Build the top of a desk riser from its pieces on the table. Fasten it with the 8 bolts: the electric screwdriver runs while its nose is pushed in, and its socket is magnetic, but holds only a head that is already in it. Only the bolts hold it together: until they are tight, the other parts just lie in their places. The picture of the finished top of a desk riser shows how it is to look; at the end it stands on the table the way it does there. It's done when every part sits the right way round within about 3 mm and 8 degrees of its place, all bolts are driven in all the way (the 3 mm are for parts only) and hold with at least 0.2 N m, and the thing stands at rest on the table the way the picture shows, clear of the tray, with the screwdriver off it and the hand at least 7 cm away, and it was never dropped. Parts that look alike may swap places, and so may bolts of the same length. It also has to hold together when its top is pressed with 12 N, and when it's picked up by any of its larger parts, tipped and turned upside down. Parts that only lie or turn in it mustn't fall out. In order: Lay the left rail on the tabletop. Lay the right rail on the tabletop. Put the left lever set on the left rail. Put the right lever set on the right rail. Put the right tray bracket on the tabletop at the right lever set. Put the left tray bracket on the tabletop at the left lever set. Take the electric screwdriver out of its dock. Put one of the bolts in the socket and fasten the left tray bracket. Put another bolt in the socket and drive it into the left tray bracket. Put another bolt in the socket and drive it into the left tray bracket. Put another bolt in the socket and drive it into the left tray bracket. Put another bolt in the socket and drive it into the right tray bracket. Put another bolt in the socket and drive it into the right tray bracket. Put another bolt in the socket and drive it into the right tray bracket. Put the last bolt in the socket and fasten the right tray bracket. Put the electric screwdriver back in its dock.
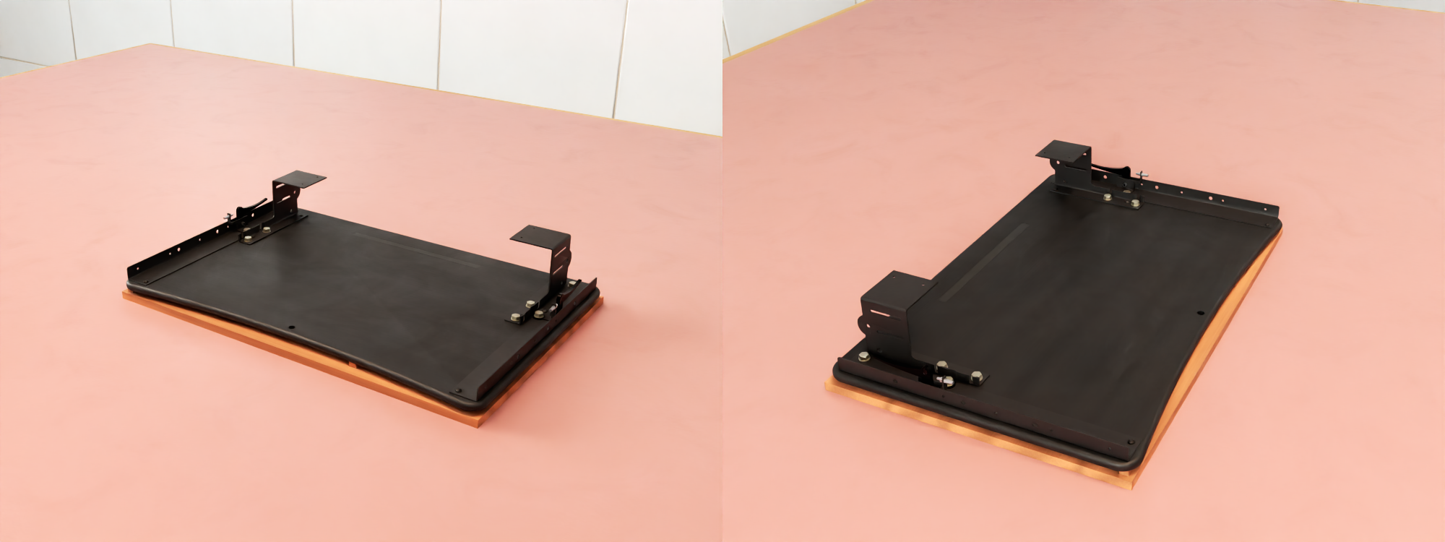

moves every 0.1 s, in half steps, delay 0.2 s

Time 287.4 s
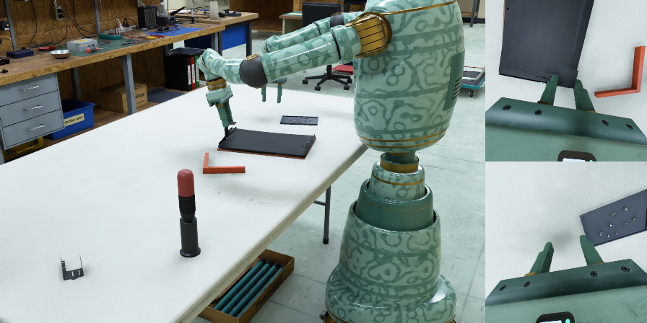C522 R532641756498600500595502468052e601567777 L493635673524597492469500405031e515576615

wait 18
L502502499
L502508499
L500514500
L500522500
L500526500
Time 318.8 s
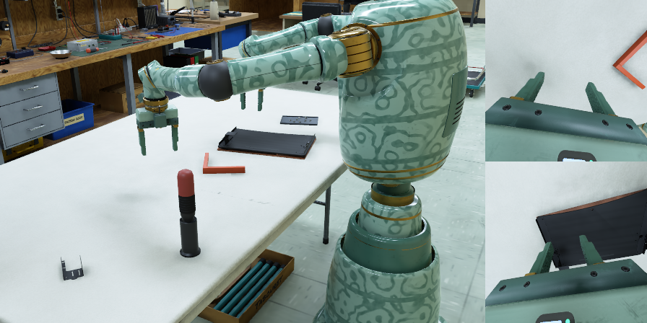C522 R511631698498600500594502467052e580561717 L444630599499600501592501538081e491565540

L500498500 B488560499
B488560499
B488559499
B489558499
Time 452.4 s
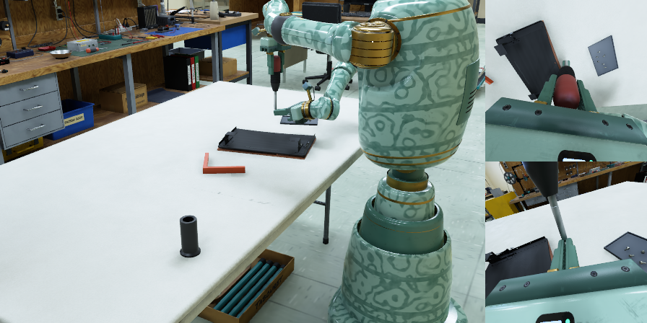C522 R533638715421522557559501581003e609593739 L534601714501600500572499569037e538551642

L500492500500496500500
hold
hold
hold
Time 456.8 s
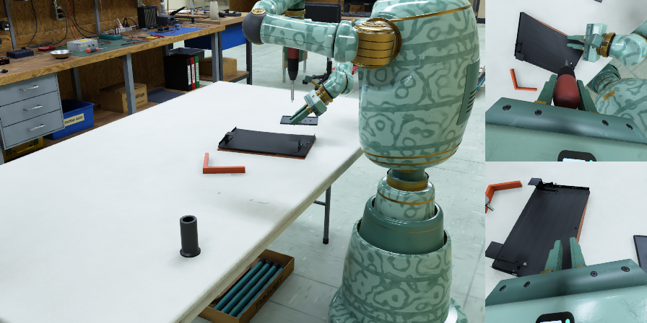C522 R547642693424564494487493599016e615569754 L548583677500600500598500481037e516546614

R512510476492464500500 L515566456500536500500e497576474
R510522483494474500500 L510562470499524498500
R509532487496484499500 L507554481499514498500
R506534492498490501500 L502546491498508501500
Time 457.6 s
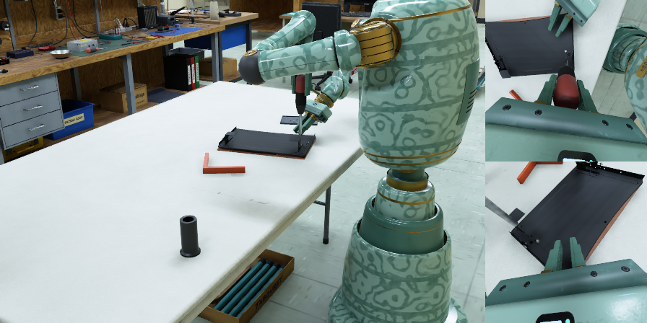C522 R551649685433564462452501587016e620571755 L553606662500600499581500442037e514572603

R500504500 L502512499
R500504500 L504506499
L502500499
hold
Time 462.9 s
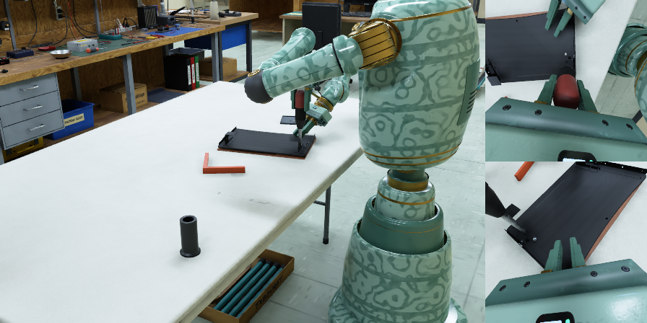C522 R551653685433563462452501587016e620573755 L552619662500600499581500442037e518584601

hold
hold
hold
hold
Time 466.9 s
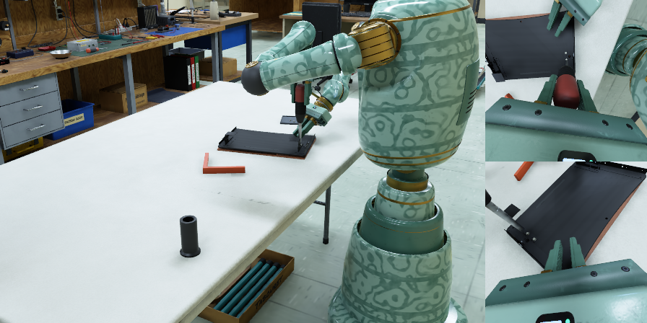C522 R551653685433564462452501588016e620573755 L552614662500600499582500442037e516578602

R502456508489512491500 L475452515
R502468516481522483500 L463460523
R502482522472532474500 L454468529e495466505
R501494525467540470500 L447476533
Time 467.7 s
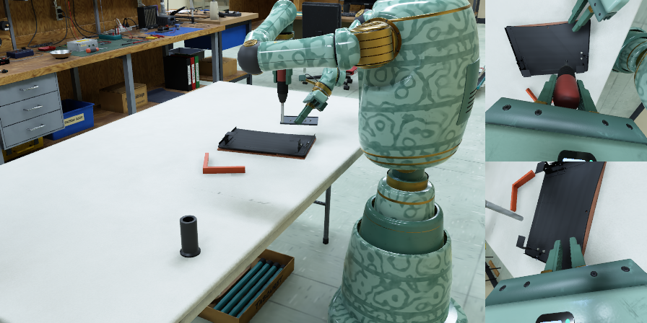C522 R552643692438571466492538592020e623562758 L536599672501600499582499442037e513564606

R504506530466554466500 L438478538
R504506530468554467500 L445480534
R504504530469554469500 L456482529
R504504530469554469500 L468488521
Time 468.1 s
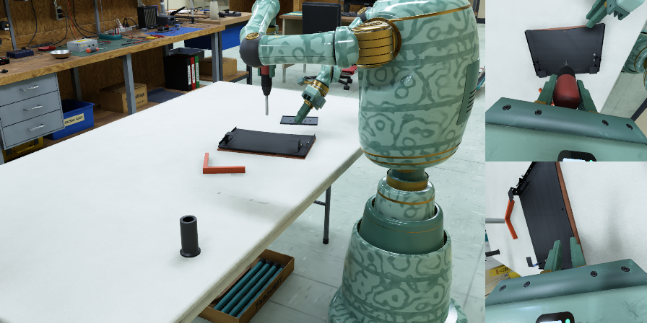C522 R552644697443576469532555577017e625560759 L525595679501600499582499442037e515560611

R504504528471556469500 L477490515
R504504528471558471505 L486492508
R504504528474558472500
R502504531473560470497
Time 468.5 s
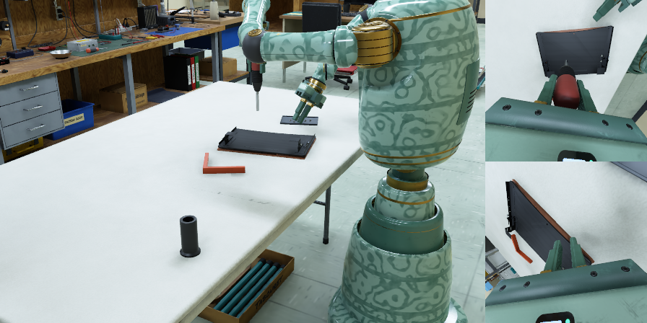C522 R553645704450582473571557541017e626558759 L517593684500600499582499442037e517559615

R502504531474560472500
R504506528476560473500
R504506528478562473500
R504504528478564473500
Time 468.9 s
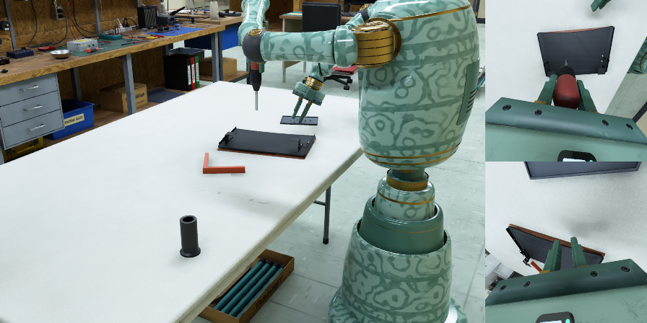C522 R553646711457587477590541488020e627557760 L516592685500600499582499442037e517558615

R504504528480562474500
R506504529481564476500
R506502529482564478500e496490499
R504502530483566478500
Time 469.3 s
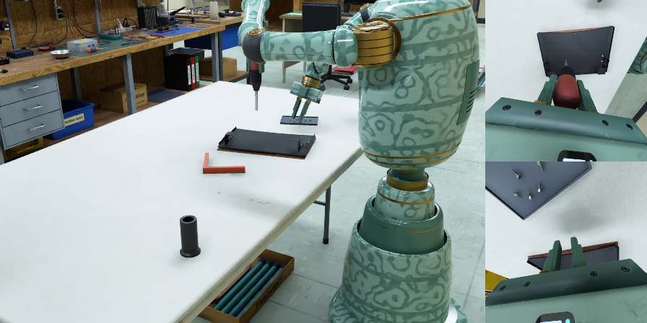C522 R553647718465592481579518442020e627557760 L516592685500600499582499442037e517559615

R504502528485566477500
R504504528486566479500e500510500
R504504530486566479500
R505504532488566478500
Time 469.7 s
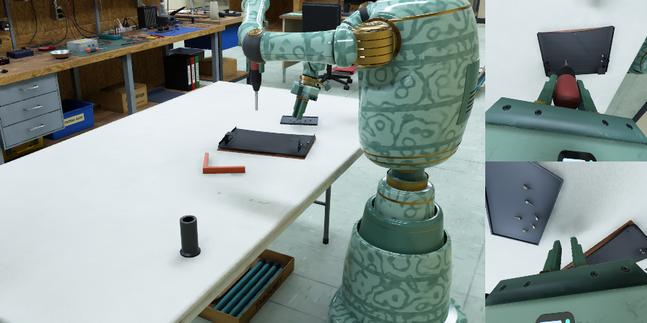C522 R554648725472595485543498410020e626555759 L516592685500600499582499442037e517559615

R502502531490566480500
R502502531493570481500
R502502529493568483500
R504502530493570483500
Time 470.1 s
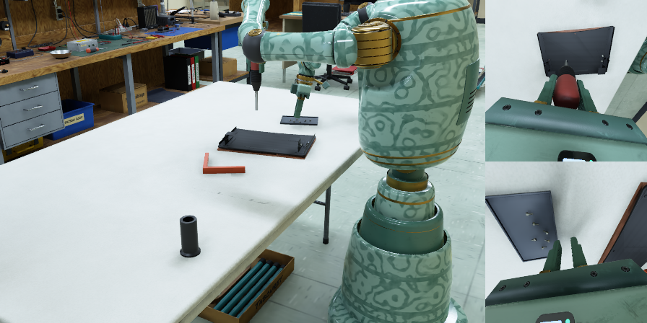C522 R555649731479597488500487401020e625556759 L516592685500600499582499442037e517559615

R506502529495570483500e495506497
R506502528496568485500
R506504529498570486500
R504504530500570485500
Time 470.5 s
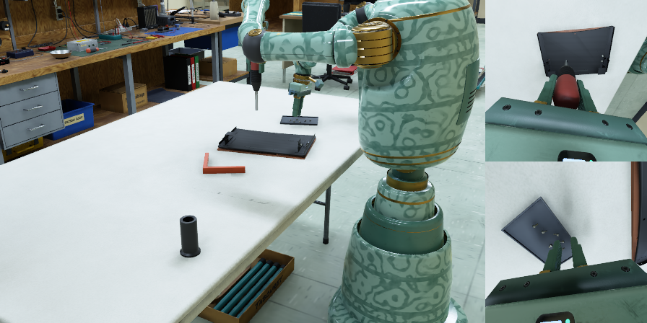C522 R556650739488599492444487419020e623555758 L516592685500600499582499442037e517559615

R502502531501570487500e489506497
R504502528501566489500
R505502526503562489500
R502500522504550491500
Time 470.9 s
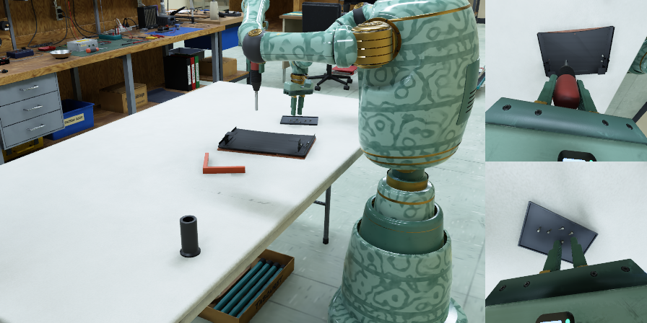C522 R557651745495600496410494458020e620556758 L516592685500600499582499442037e517559615

R502500514503536495500
R502500508501520498500
hold
hold
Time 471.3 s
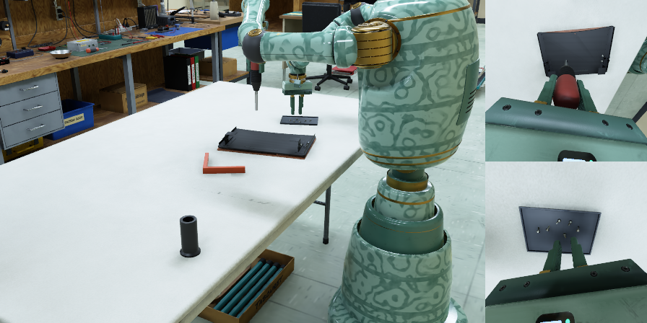C522 R558652749500600499401500490020e618555757 L516592685500600499582499442037e517559615

hold
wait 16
R501498498500500500496
R500504500500498500500
R500512500500496500494
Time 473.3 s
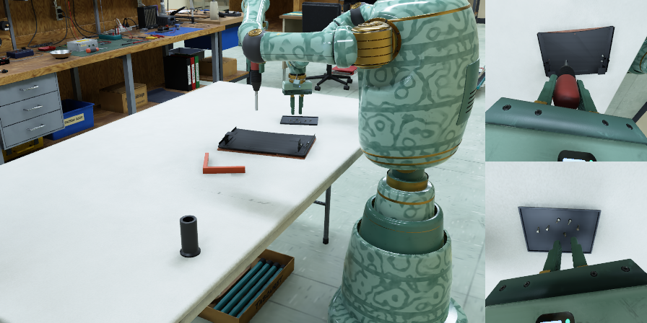C522 R558652750500600499400500491020e618555757 L516592685500600499582499442037e517559615

R500520500500496500500
R500522500501496502500
R502518499501496502500
R502512499
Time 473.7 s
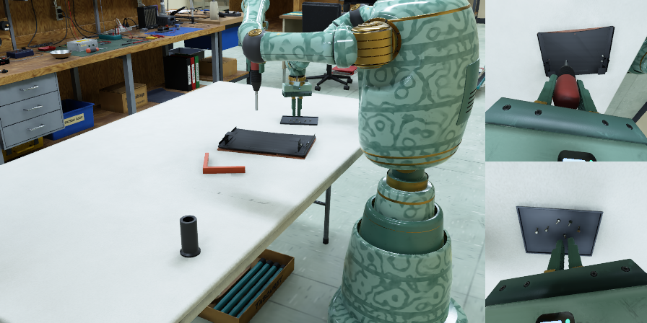C522 R558654750500600499401500489009e617557756 L516592685500600499582499442037e517559615

R500506500
R501504498
R501502498
hold
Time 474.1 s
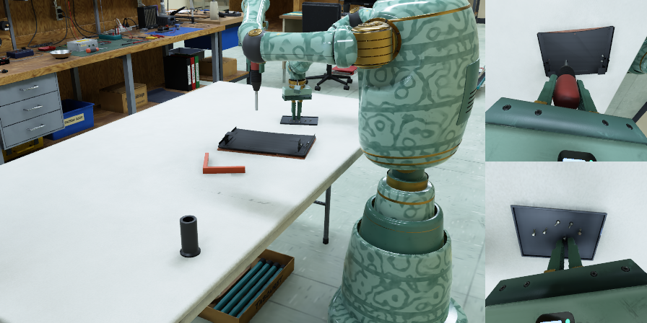C522 R558657750500600499401500487009e617559756 L516592685500600499582499442037e517559615

hold
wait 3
R502500499500500500497
hold
R500500500500500500497
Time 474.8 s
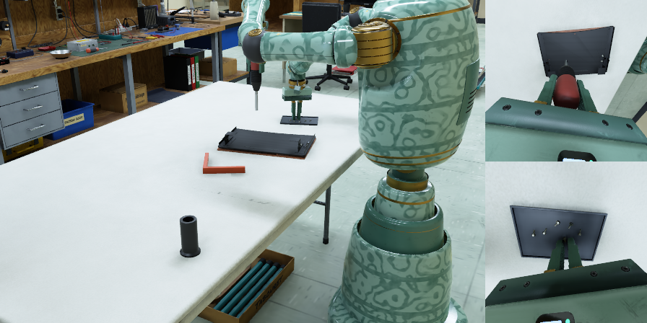C522 R558658750500600499401500487009e617559756 L516592685500600499582499442037e517559615

hold
R499496498
R502484499500500500509
R502474499
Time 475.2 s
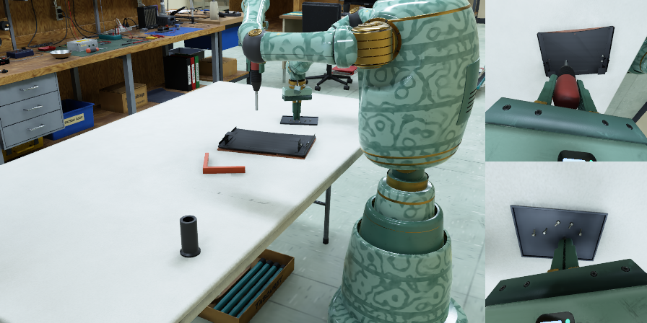C522 R558658750500600499401500487002e616559756 L516592685500600499582499442037e517559615

R502468499
R502474499
R500486500
hold
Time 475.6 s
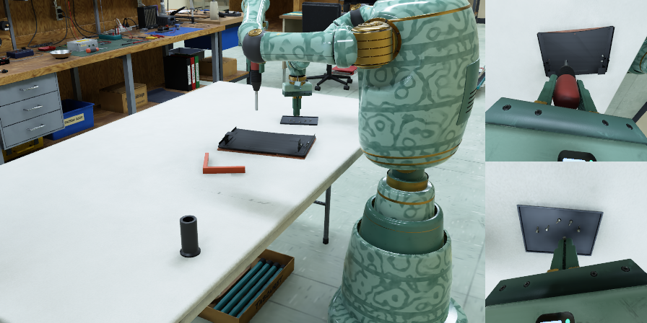C522 R558652750500600499401500487003e618556756 L516592685500600499582499442037e517559615

R501498498
R501498498
hold
hold
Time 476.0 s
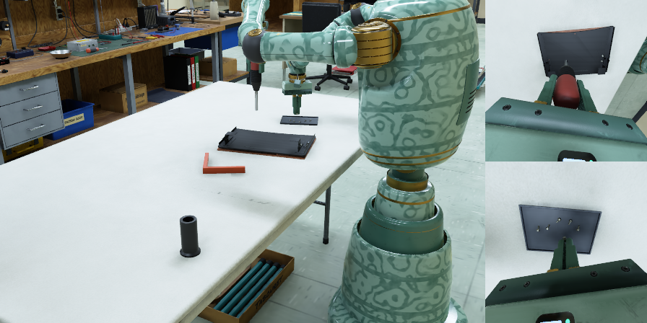C522 R558652750500600499401500487003e618556757 L516592685500600499582499442037e517559615

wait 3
R501498498501496502490 L505498503
R499498496503486503500 L508498512
R496498493506474507500 L514498521
R494496487511462509500 L519498530
R493494483513450511500 L526498541
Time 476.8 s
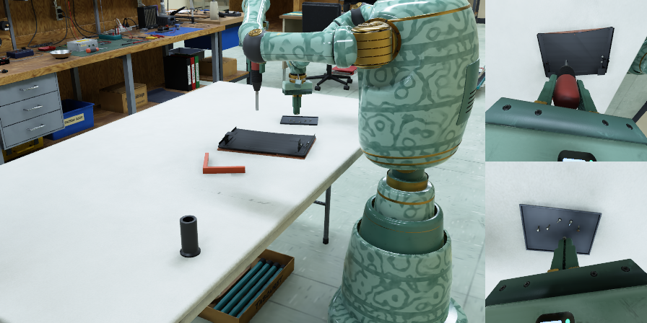C522 R558651749499600500401499484002e618555757 L517593685500600499582499442037e517559617

R491494482516444512500 L530496550
R489494482518442512500e502494501 L534496557
R490494478522440511500 L538498562
R489494476523440508500e504506501 L537498560
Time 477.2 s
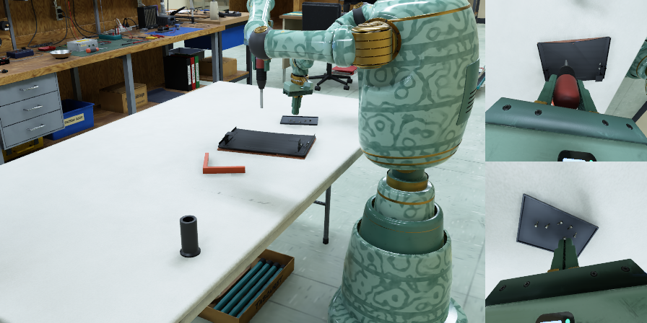C522 R556651747492599506411495454002e620555757 L521593693500600499582499442037e522558625

R490494478525442508500e509518502 L536498556
R490494480525442508500 L532498549
R490494478526442505500 L525502539
R490494478530444504500 L518502526
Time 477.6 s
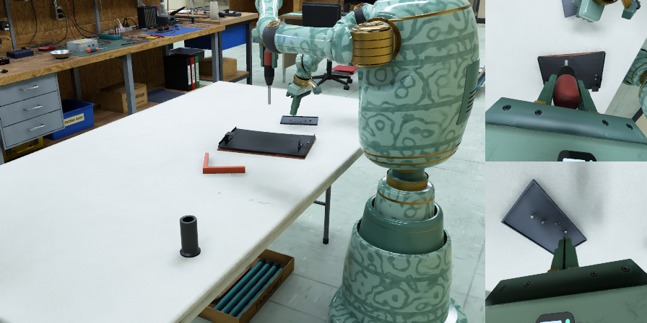C522 R552650742478596517444502417002e621556758 L529593707500600498582499442037e533556637

R492494477532446504500 L511504516
R492492477534446501500e491510496 L508504508
R492492479535446499500e493516496 L505502503
R490492480537448498500 L500500500
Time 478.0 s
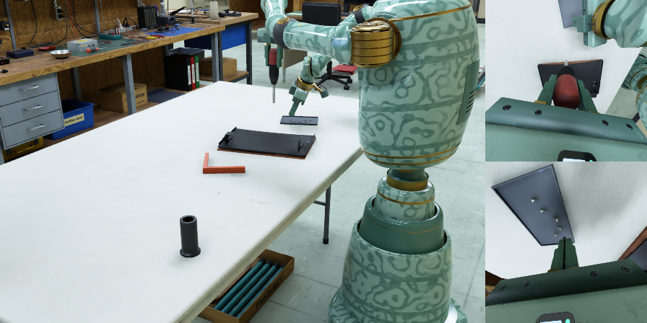C522 R550648738467591524478518404002e620558757 L533594713500600499582499442037e540555643

R490494480539448498500e488516493
R490494478541450497500e488522493 L501498498
R490492478543452497500
R490490478542454495500e480516489
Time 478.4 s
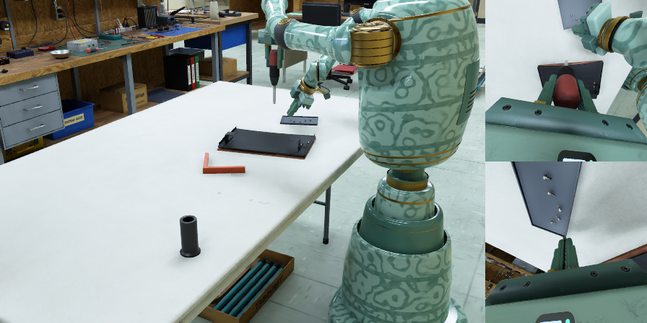C522 R547647733455583533521546413002e617560756 L533595714500600499582499442037e540555644

R490490480544456494500e482520488
R492492479545456492500e484526488
R492492479549458491500e484526486
R490490480549460491500e484528486
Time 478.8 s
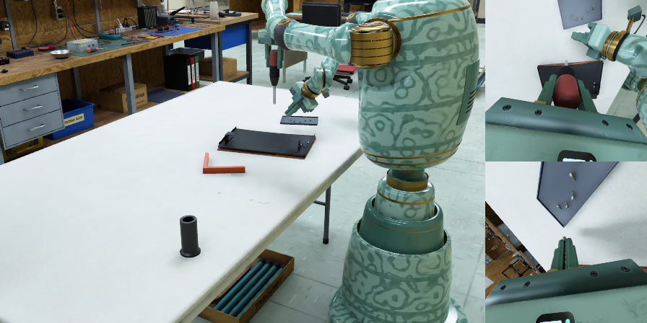C522 R545645728445573541549567444002e614564754 L534595714500600499582499442037e540555643

R490488478551460490500e483526484
R492492477551464488500
R492492477553466488500e480526481
R494492477553468488500
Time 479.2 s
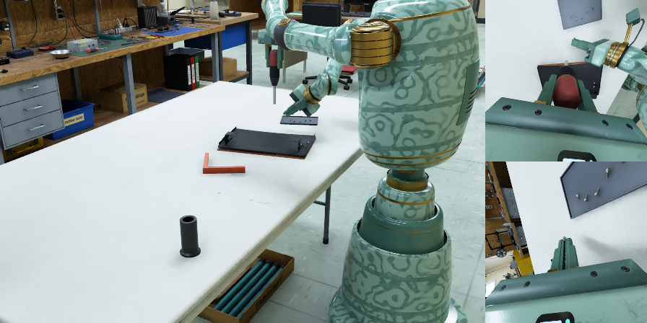C522 R543643724437562547565575489002e610570751 L534595714500600499582499442037e540555643

R493492475555468487500e480526479
R492490477555470487500e482526478
R492490477556474485500
R491490475558476484500e483530476
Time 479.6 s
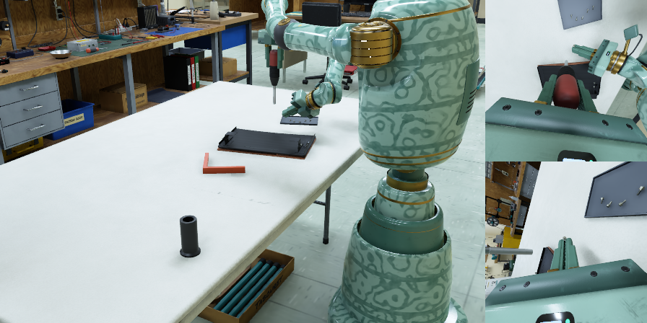C522 R541642719430548552569563535002e605575746 L534595714500600499582499442037e540555643

R493490475558478484500
R492492479556480485500
R488492485550484486500e485516477
R483492490542488488500
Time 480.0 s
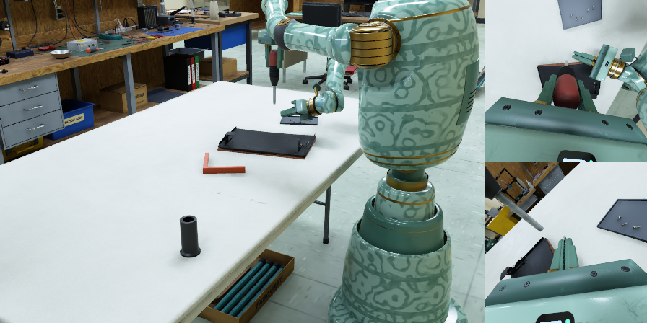C522 R539640714425534556565532568002e601581741 L534595714500600499582499442037e540555643

R481492499529492492500
R481496505517494495500e491494496
R484498509
R488498509e503498503
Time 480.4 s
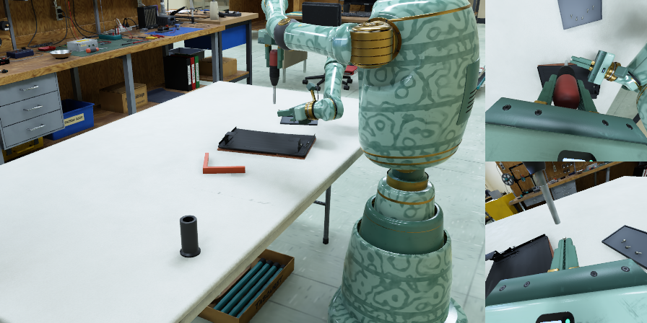C522 R536639713422523558560503580002e598582736 L534595714500600499582500442037e540555643

hold
R500498500
hold
hold
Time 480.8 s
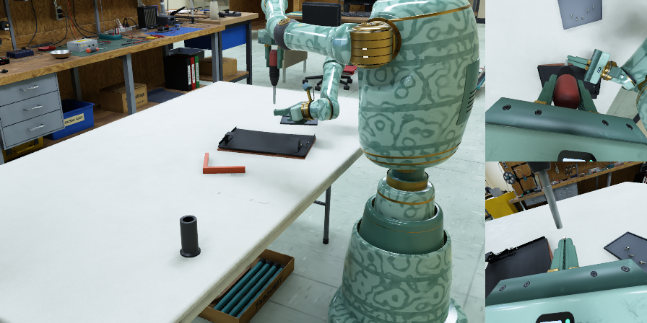C522 R533639715421522557559501581002e598582737 L534595714500600499582500442037e540555643

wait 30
L502500499
L504508501
L506516500
L506516500
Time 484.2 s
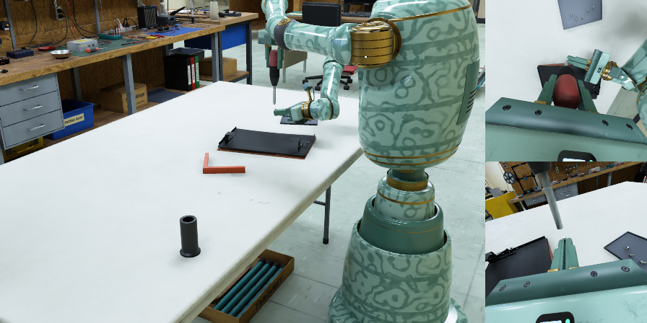C522 R533639714421522557559501581002e598582737 L534596714500600499582500442037e540555643

L504512499500502500500
L503506497
L501502498
L502500499
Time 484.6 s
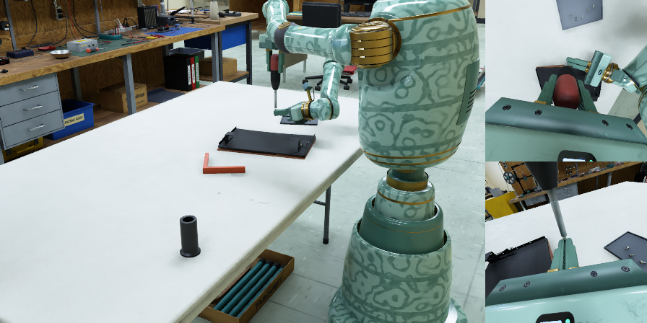C522 R533639714421522557559501581002e598582737 L535600714500600499581499442037e540558643

L502500499
hold
hold
hold
hold
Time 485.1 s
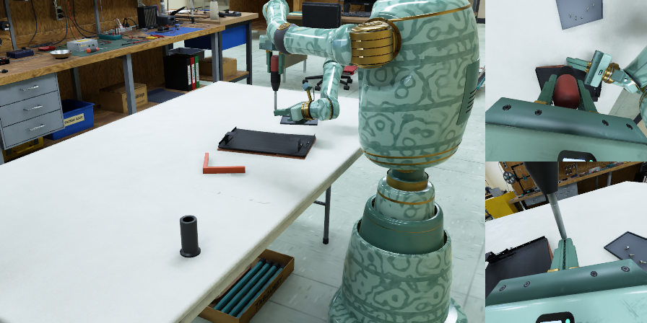C522 R533639714421522557559501581002e598582737 L535600714500600499581499441037e540558643

hold
L502496499502496499500
L502498499502476499500
L502500499500454500500
L501500498500442500500
L501498498502442499500
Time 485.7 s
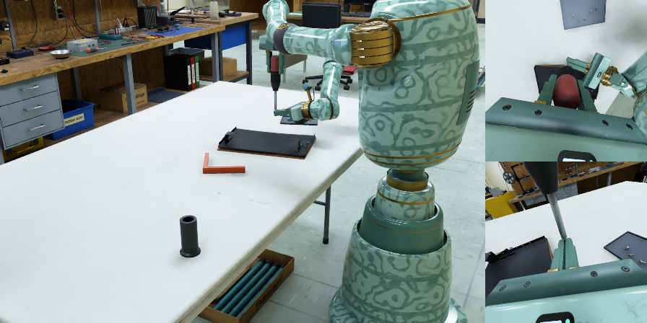C522 R533639715421523557559501581002e598582737 L535600714500600499585500448037e540558643

L501498498502442499500
L504498499500442500500
L504498499500440500500
L504498501502442499500
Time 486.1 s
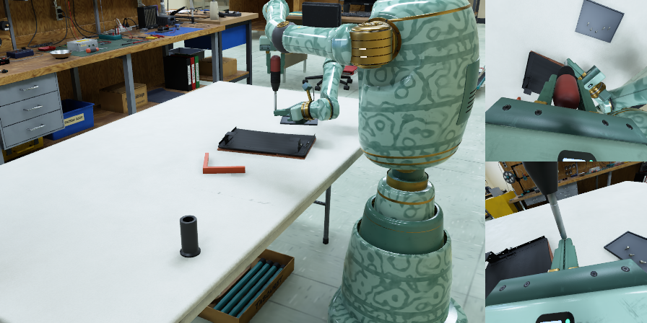C522 R533639714421523557559501581001e598582737 L534601714500600499600500493037e539557642

L502498499502442499500
L502498501502442499500
L502498501502442499500
L502498499502442499500
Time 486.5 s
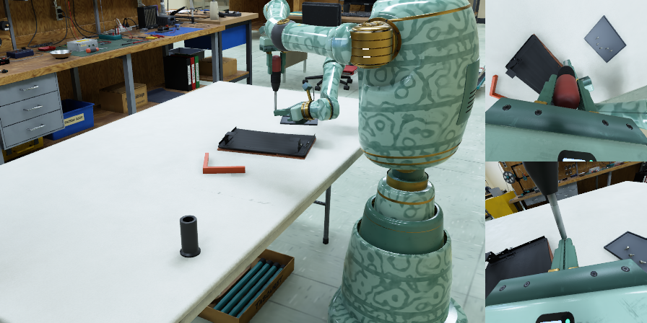C522 R533639715421523557559501581001e598582737 L534601714500600500593500537037e538556642

R501496498 L502498499502442499500
L502496499502446499500
L502496499502466499500
L500496500
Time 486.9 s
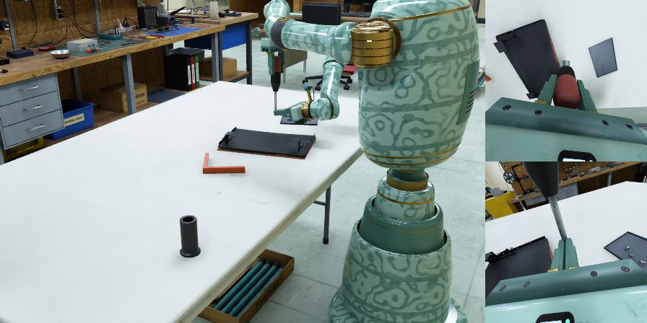C522 R533639714421522557559501581002e598582737 L534601714500600500569500572037e538554642

L500496500
hold
hold
hold
hold
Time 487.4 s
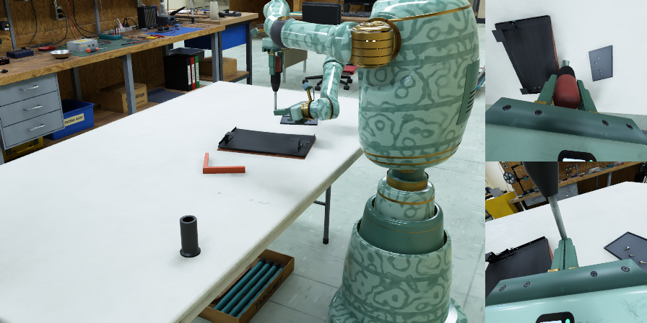C522 R533638714421522557559501581001e598582737 L534601714500600500562500579037e538553641

hold
L502494499
hold
L500492500
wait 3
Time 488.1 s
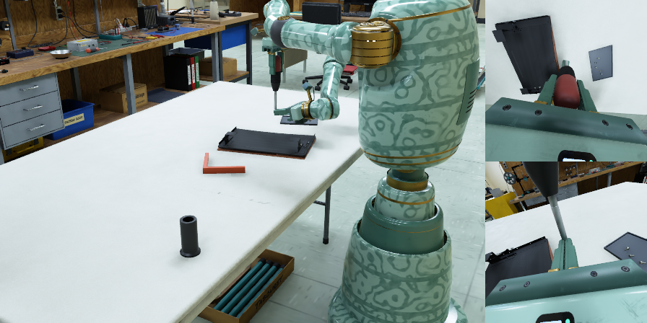C522 R533638714421522557559501581001e598582737 L534600714501600500562499579037e537553641

hold
hold
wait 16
R502500499500500500515
hold
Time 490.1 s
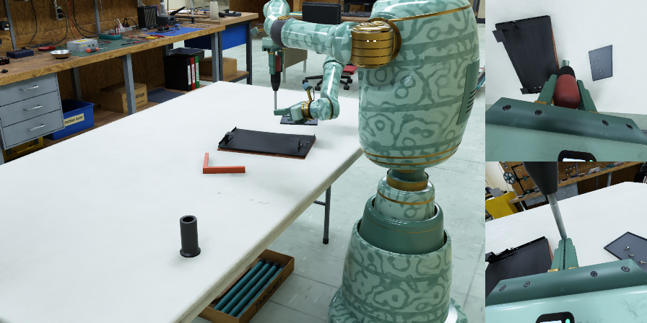C522 R533638714421522557559501581001e598582737 L534600714501600500562499579037e538553641

hold
L502498499
hold
R507496494 L504496499
R514496490 L502494499
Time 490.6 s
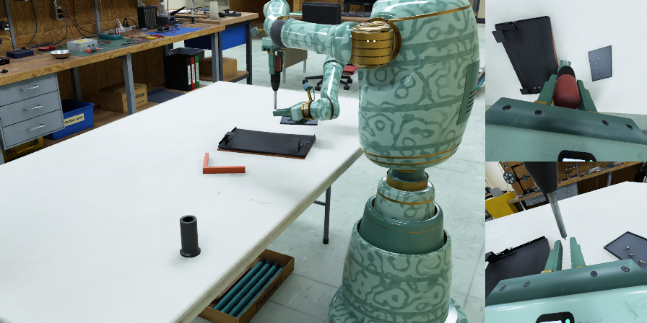C522 R533639714421522557559501581016e598582737 L534600714500600501562499579037e537553641

R522494483499498496500 L501492498
R525494477500494492500 L501492498
R524496473501488487500 L504488491500504500500e495504495
R524502473499484482500e501480512 L505482482500512500500
